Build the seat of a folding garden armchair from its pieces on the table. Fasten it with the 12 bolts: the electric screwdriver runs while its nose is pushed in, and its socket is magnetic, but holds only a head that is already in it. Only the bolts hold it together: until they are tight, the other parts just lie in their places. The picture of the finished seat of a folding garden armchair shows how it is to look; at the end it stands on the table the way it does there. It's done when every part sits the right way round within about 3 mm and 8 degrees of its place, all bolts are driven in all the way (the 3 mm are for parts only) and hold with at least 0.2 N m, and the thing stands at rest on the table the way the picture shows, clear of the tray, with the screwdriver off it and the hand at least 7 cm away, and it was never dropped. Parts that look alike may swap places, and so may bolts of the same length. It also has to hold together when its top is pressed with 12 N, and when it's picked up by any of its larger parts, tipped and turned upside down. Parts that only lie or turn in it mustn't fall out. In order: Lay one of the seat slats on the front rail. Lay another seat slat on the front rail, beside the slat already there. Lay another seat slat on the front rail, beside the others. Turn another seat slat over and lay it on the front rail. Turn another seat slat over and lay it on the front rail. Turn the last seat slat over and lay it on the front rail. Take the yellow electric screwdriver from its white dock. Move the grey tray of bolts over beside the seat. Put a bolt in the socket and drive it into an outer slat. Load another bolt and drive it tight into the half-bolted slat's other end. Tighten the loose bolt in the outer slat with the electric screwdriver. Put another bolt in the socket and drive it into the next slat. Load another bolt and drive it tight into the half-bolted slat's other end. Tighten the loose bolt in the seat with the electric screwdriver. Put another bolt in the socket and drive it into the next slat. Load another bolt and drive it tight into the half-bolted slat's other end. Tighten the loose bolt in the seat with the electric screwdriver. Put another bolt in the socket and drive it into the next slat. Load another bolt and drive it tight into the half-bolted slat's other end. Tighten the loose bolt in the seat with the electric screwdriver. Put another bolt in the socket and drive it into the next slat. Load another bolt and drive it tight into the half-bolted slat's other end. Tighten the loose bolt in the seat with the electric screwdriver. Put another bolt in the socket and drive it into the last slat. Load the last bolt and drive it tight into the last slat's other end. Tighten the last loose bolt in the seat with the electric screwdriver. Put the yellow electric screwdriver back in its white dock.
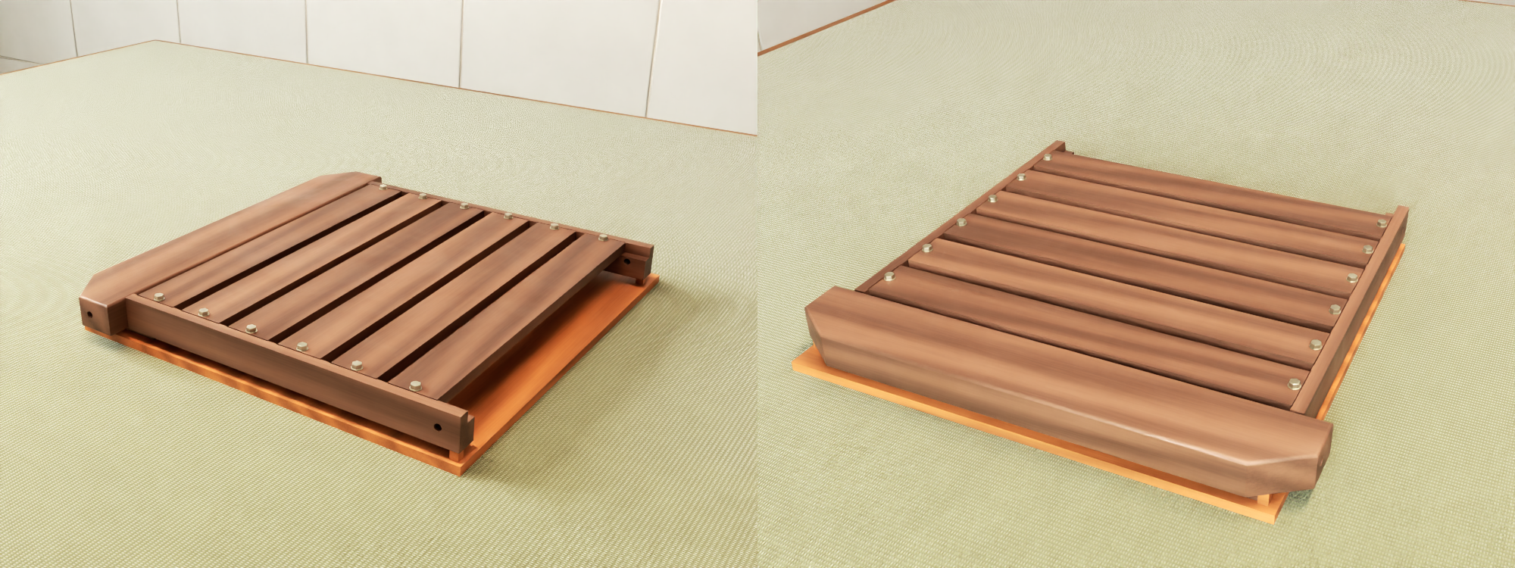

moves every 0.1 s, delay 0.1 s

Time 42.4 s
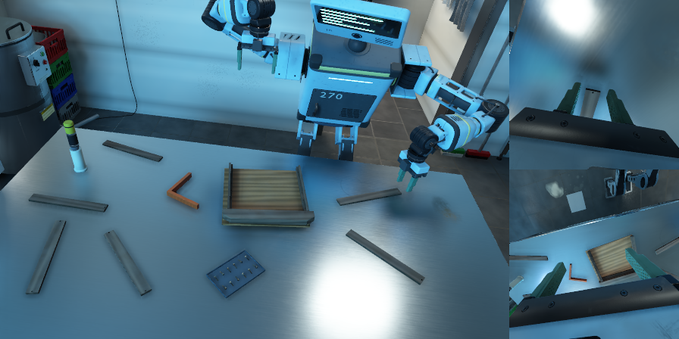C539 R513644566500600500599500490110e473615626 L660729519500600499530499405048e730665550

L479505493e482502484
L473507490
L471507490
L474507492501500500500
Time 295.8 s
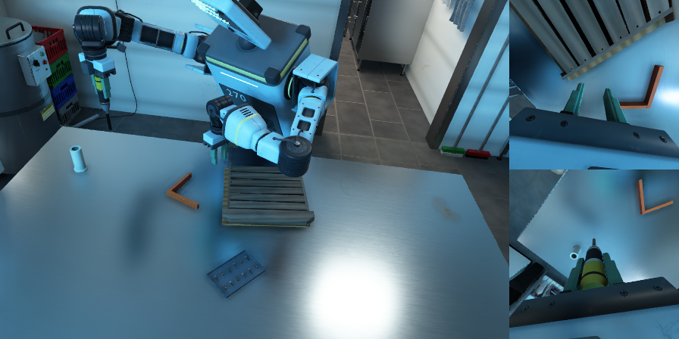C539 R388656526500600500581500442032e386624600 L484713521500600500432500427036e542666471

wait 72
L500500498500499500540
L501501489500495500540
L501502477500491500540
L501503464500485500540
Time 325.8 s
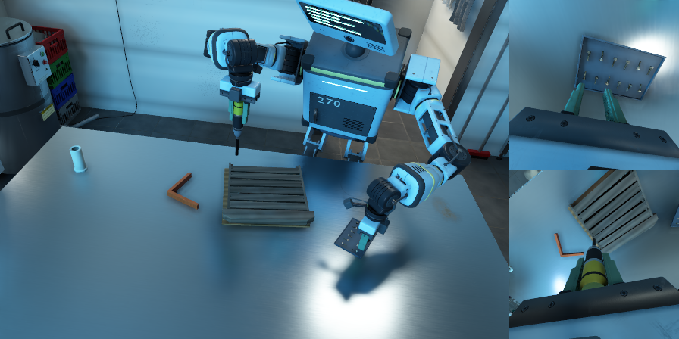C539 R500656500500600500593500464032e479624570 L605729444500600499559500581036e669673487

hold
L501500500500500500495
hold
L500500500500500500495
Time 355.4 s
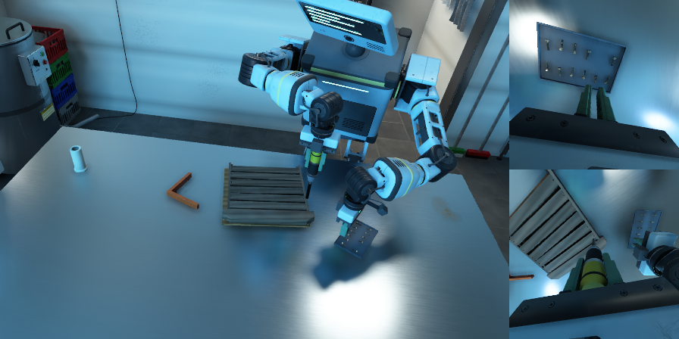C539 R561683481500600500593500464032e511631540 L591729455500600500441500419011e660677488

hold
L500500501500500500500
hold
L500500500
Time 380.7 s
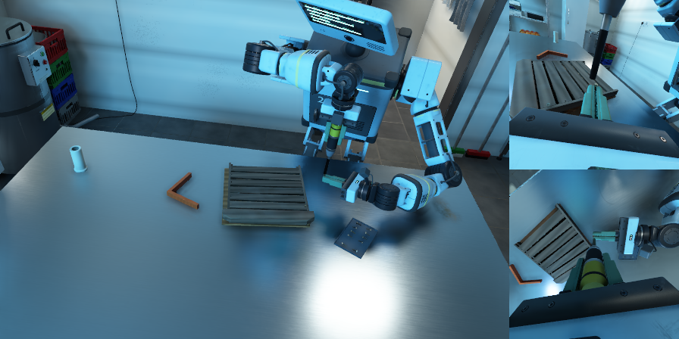C539 R576669497500600500593500464032e513622541 L576708499417515554554501584002e687706510

R502502505
R502503504
R501503502
R500503501
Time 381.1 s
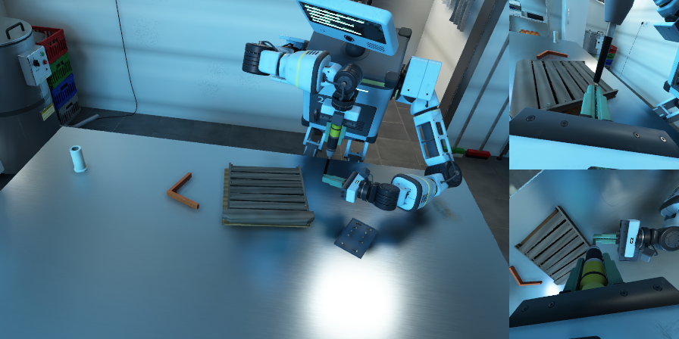C539 R576670499500600500593500464032e513622541 L576707499417515554554501584002e687707510

R500502499
hold
R502500499
R502499501
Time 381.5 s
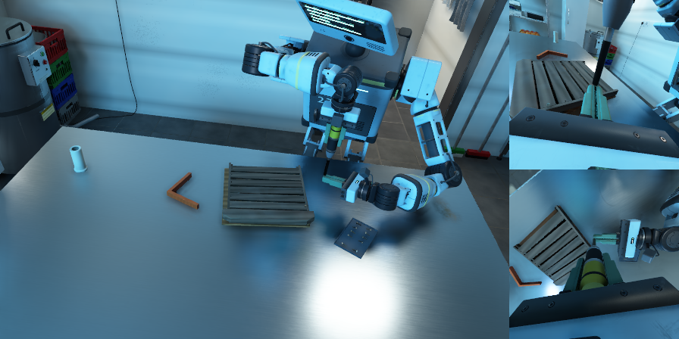C539 R577671498500600500593500464032e513623541 L576708499417515554554501584002e687706510

R501499502
R500499503
R499499502
R498499501
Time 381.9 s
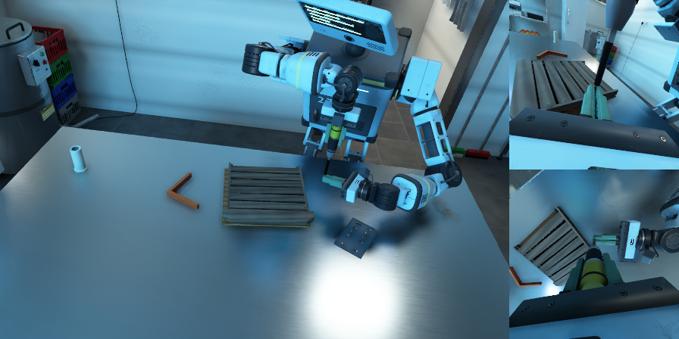C539 R577671499500600500593500464032e513623541 L576708499417515554554501584002e687706510

hold
R498499500
R499499499
R500500498
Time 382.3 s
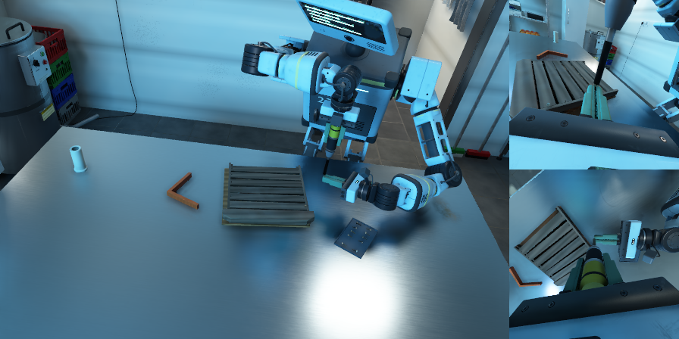C539 R576671499500600500593500464032e512623542 L576707499417515554554501584002e687706510

R501500499
R502501500
R502504500e501499500
R501507500
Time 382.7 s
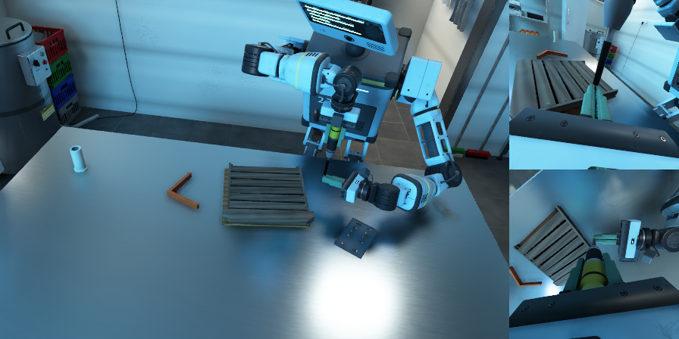C539 R577672499500600500593500464032e513623541 L576708499417516554554500584002e687706510

hold
R500504500
hold
hold
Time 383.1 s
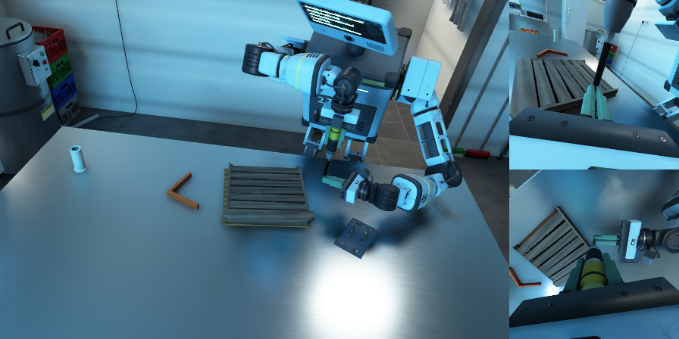C539 R577672499500600500593500464032e513623541 L576708499417516554554500584002e687706510

R499500500
R499498500
hold
hold
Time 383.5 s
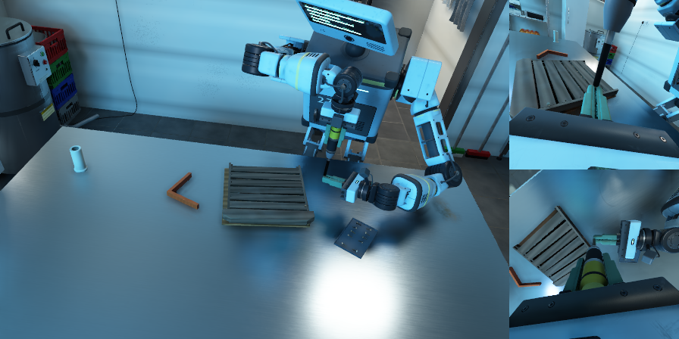C539 R577672499500600500593500464032e513623541 L576708499417515554554501584002e687706510

R500501500
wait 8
R500503500
R500506500
R500506500
hold
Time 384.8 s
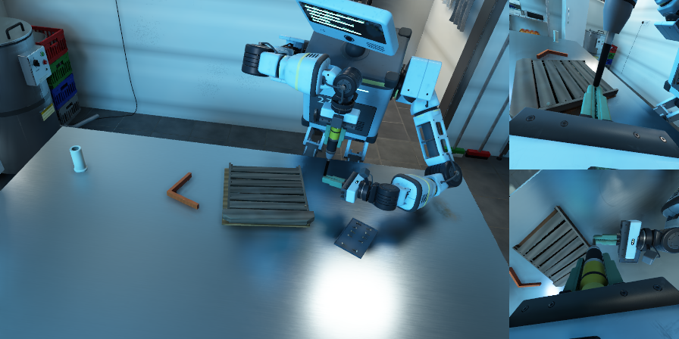C539 R577673499500600500593500464032e513623541 L576708499417516554554500584002e687706510

hold
hold
R500500499
R500497499
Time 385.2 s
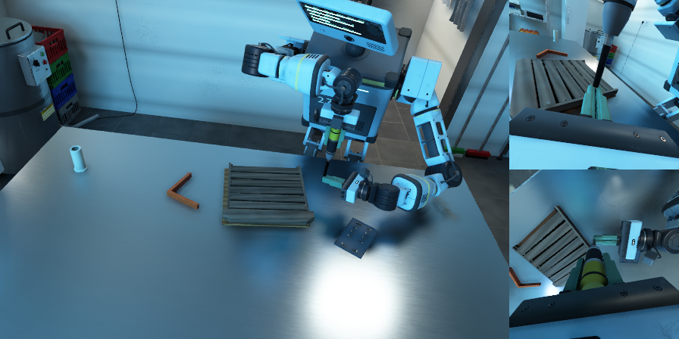C539 R577673499500600500593500464032e513623541 L576708499417516554555501584002e687706510

R500497500
hold
R500499500
hold
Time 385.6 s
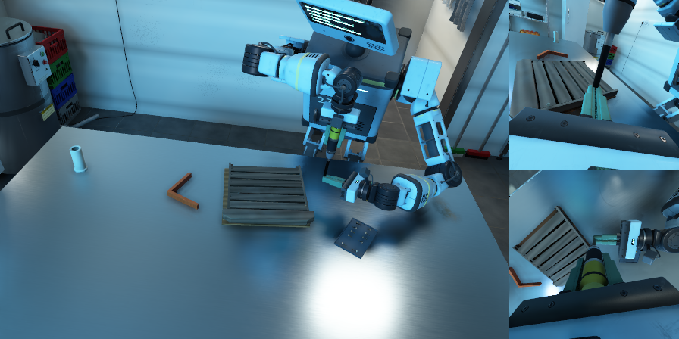C539 R576672499500600500593500464032e513623541 L576707499417515554554501584002e687706510

hold
hold
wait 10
L500500501500500500514
L500500501500500500509
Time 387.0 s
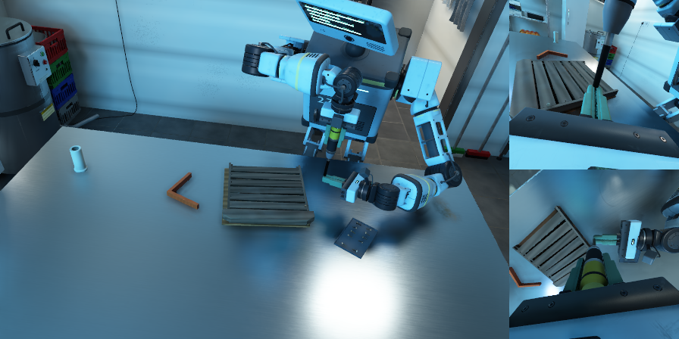C539 R577672499500600500593500464032e513623541 L576707499417515554554501584002e687707510

hold
hold
hold
hold
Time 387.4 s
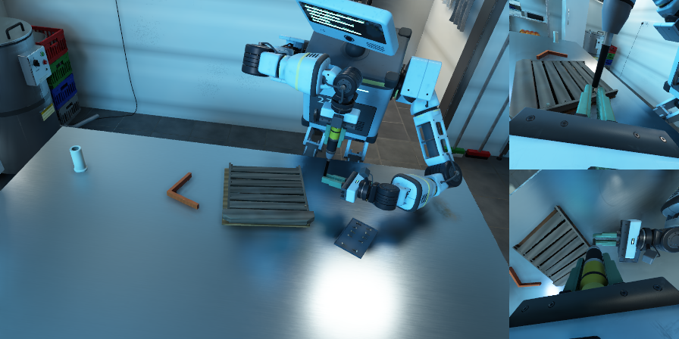C539 R576672499500600500593500464032e513623541 L576708499417515554554501584011e687707510

hold
R500493500
R499486500
R491485498
R479490495 L501500500
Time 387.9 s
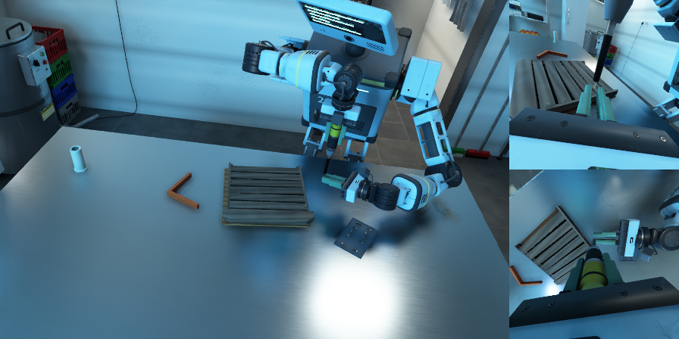C539 R575668498500600500593500464032e512621542 L576707499417515554554501584011e687707510

R465496491e480500510 L505500497
R456502488 L511499493
R451506486 L514499489493503501500
R449509486 L515501487484506504500
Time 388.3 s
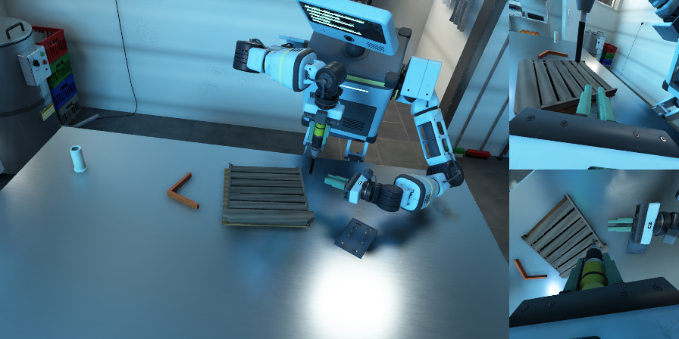C539 R558668494500600500593500464032e503624547 L580707497418516554556504583011e689705510

R448509487e476509513 L512504485474510506500
R447509487 L509508485467514508500
R448508487 L507508484463517509500
R448509486 L507510484462519509500e489487484
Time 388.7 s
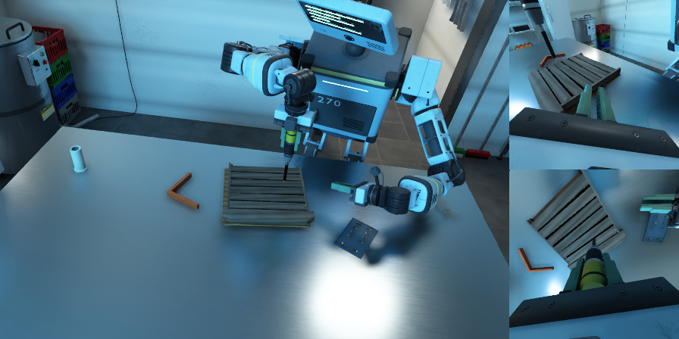C539 R535673488500600500593500464032e493628552 L584710490426533558566544560011e685701505

R450508487e487506509 L507509483462520509500
R450509487 L508509483464522509500
R450507487 L508508483464524508500
R451510487 L509511483465525507500
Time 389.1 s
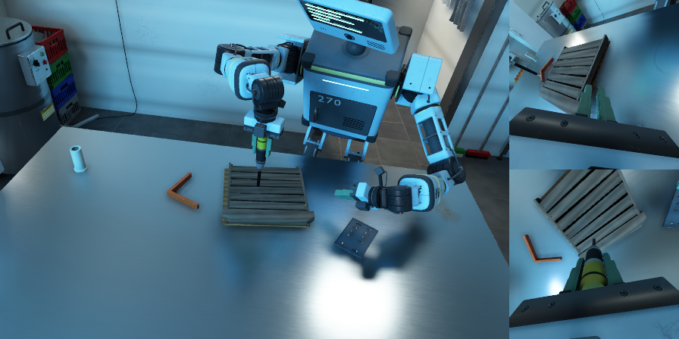C539 R513677483501600500593500464032e489632555 L587714483438555556569573504011e681695500

R457508488 L509509482466527507500
R465508490 L509509481468528506500
R476510493 L509508481469530505500
R487512496 L510508481470531503500
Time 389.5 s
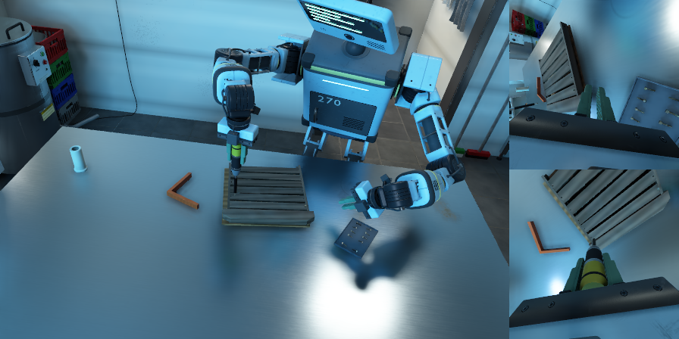C539 R498681479501600500593499464032e488635555 L591718475454575547550566444011e676690495

R495509499 L511508480471533502500
L511508480472534501500
L511508480474535499500
L511507480476536497500
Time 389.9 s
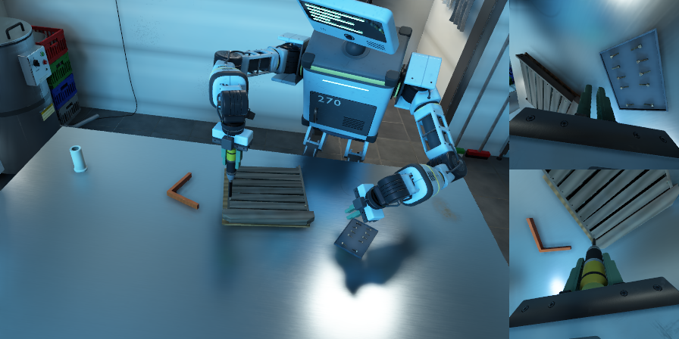C539 R496683479500600500593500464032e488637555 L596722465475592529504531405011e673684492

L512507479477537495500
L513507479478538493500e497485492
Re501496500 L512507480481535492500
L511507482484531492500
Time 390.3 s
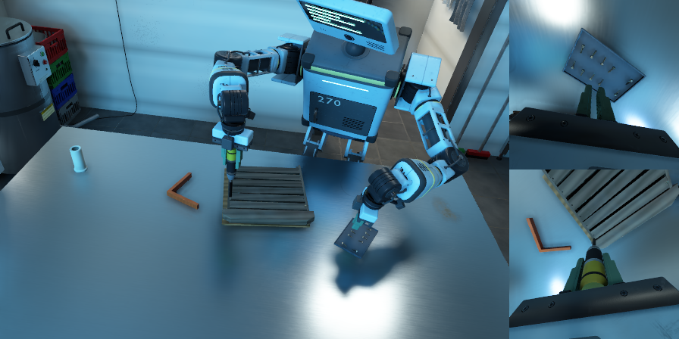C539 R496684479500600500593500464032e488636555 L601725457493599511460507408011e671678489

L507509487489522494500
L504513493494512496500
L502510497497505499500
R500499500
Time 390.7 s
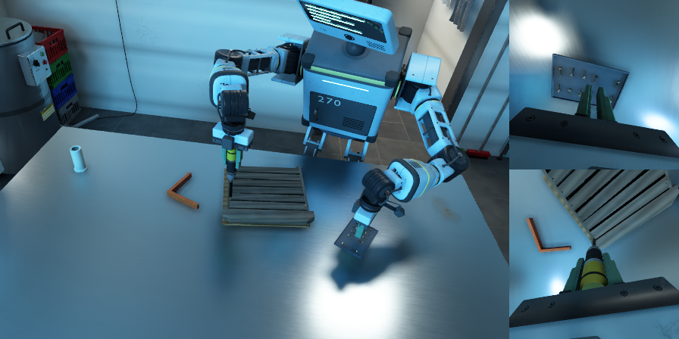C539 R496683478500600500593500464032e488636555 L603729453500600500441500419011e671678489

L500500501500500500500
hold
L500500500
hold
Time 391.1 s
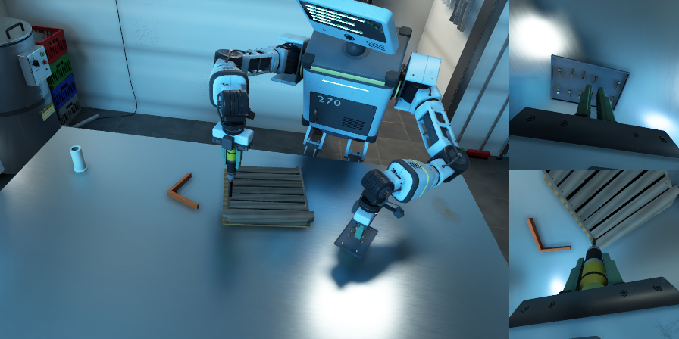C539 R496683478500600500593500464032e488636555 L603729453500600500441500419011e671678489

hold
hold
hold
hold
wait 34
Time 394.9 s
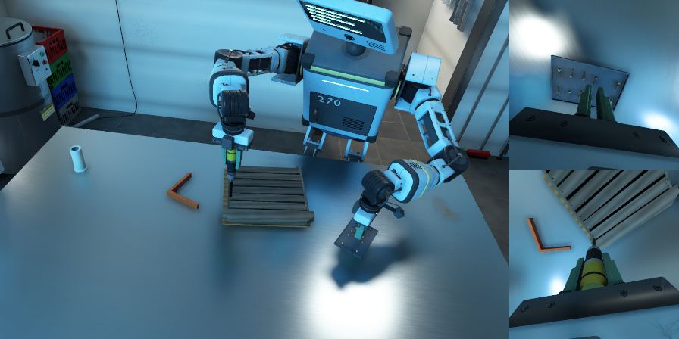C539 R496683478500600500593500464032e488636555 L603729453500600500441500419011e671678489

hold
hold
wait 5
R500502501 L500502500
R501508503 L501506499
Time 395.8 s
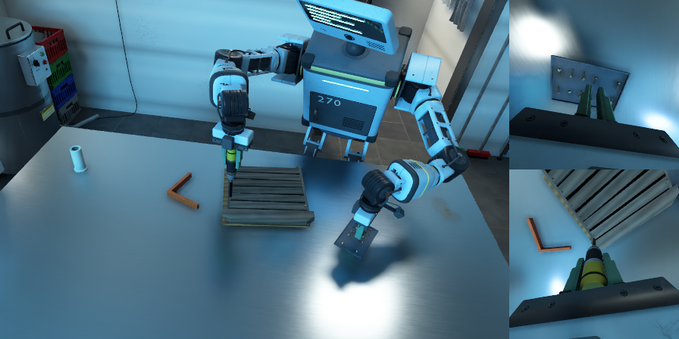C539 R496683478500600500593500464032e488636555 L603729453500600500441500419011e671678489

R501514505 L502510499
R501515504 L502511499
R501512502 L502510499
R501508501 L501508500
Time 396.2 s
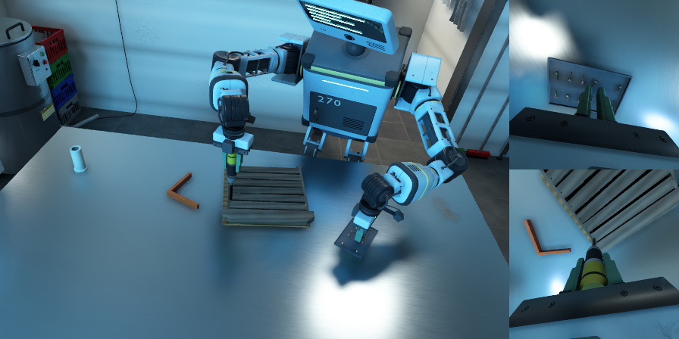C539 R497689480500600500593500464032e486639556 L604733453500600500441500419011e671680490

R501504500 L501506500
R500501500 L500503500
hold
L500500500500500500497
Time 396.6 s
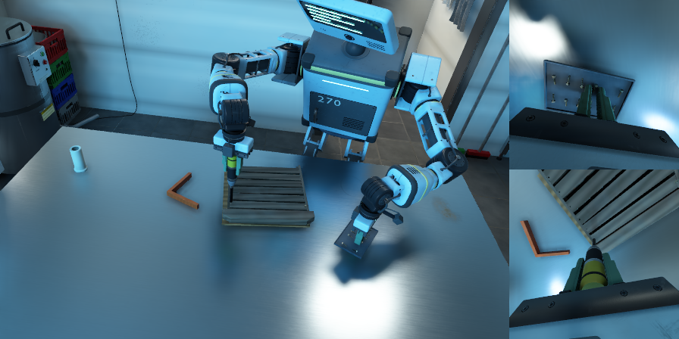C539 R497691480500600500593500464032e486640556 L604735453500600500441500419011e671680490

hold
L500500500500500500497
hold
hold
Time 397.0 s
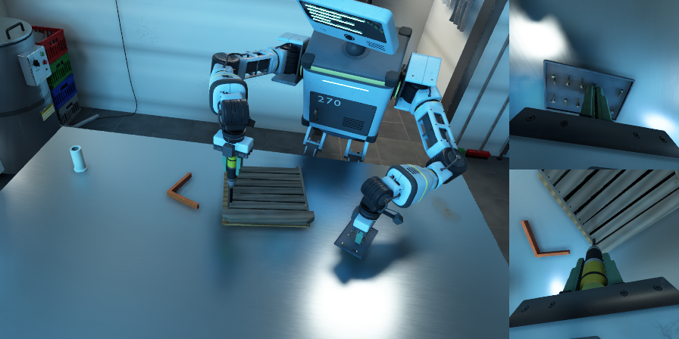C539 R497691480500600500593500464032e486640556 L604735453500600500441500419002e671680490

hold
hold
L500501500500500500504
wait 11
R500500500
R500501501
R500502501
R500502500
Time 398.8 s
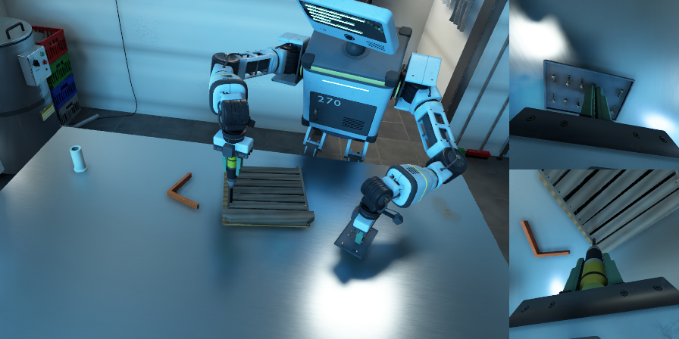C539 R497692480500600500593500464032e485640557 L604735453500600500441500419002e671680490

R500502500
hold
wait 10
R500501499
R500501497
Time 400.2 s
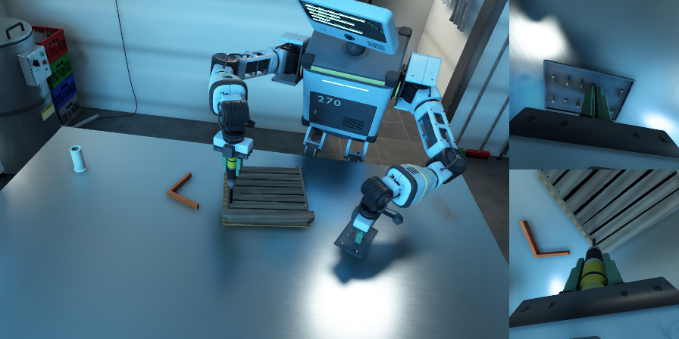C539 R497692480500600500593500464032e485640556 L604735453500600500441500419002e671680490

R501501496
R501501496
R500500498
R500500501
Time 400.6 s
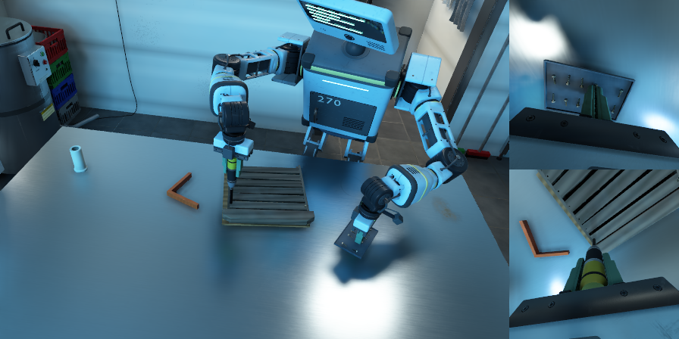C539 R497692479500600501593500464032e487640555 L604735453500600500441500419002e671680490

R500500502
hold
hold
R500500500
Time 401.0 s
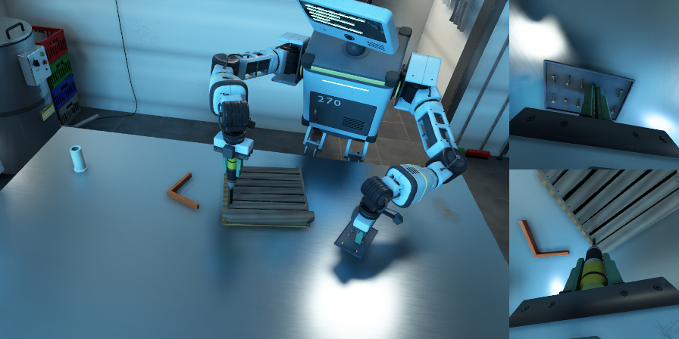C539 R497692480500600500593500464032e486640556 L604735453500600500441500419002e671680490

hold
hold
hold
hold
hold
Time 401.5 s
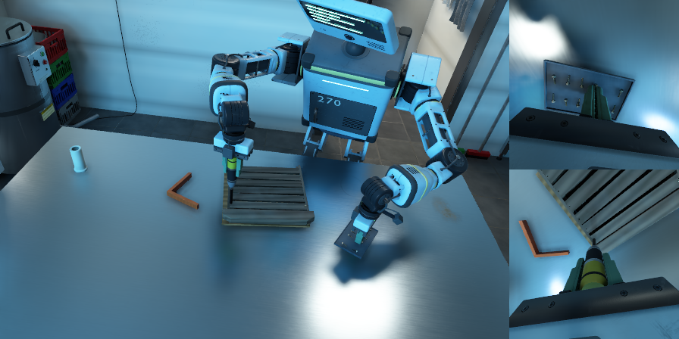C539 R497692480500600500593500464032e486640556 L604735453500600500441500419002e671680490

hold
hold
hold
hold
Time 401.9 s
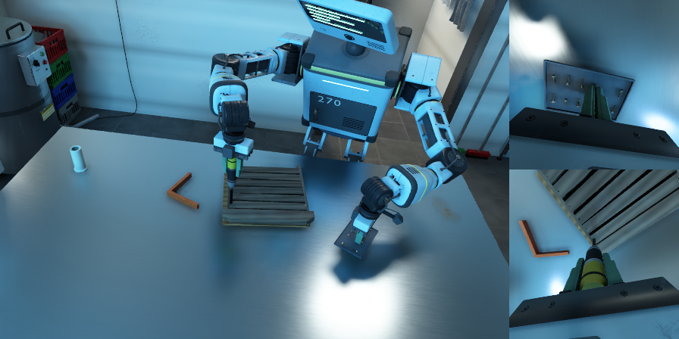C539 R497692480500600500593500464032e486640556 L604735453500600500441500419002e671680490

hold
R500501500
R500503500
R500506500
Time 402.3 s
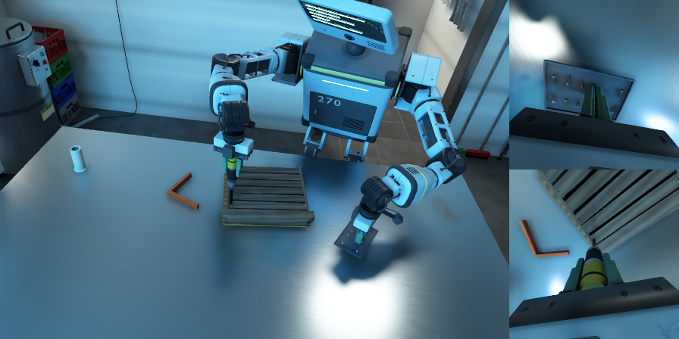C539 R497693480500600500593500464032e486640556 L604735453500600500441500419002e671680490

hold
hold
hold
hold
